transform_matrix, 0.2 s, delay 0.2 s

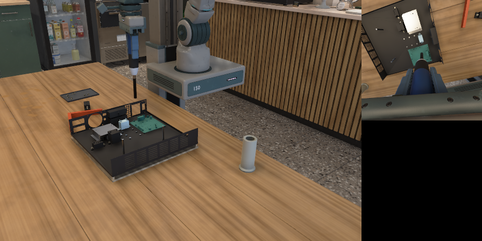R 207 -369 1040, 0 -1 -100, -98 18 0, 32. Base. Camera 1146 -868 1304, -72 54 -43, 59 81 0
matrix: -0.180 -0.984 0.003 0.207 -0.984 0.180 -0.005 -0.369 0.005 -0.004 -1.000 1.040; gripper: 0.032
base: 0.000 0.000 0.000

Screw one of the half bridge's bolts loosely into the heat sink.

matrix: -0.332 -0.943 0.003 0.112 -0.943 0.332 -0.008 -0.401 0.006 -0.005 -1.000 1.035; gripper: 0.000
